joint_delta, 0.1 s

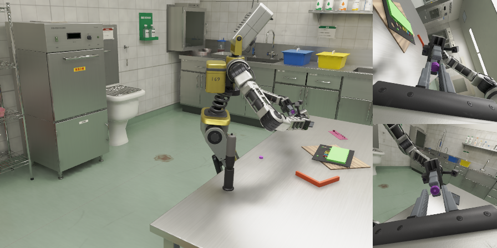R joints 36 44 -63 94 -28 46 -135, 399 -18 910, 0 100 -1, 87 0 50, 30. L joints 31 40 -56 94 -35 47 -41, 400 12 910, 0 -100 0, -51 0 86, 18. Torso joints 407. Base. Camera -139 -1923 1443, -5 95 -31, 100 5 2

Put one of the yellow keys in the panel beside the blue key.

R501497498501498495501500 L500500500500500500500498 B500500500
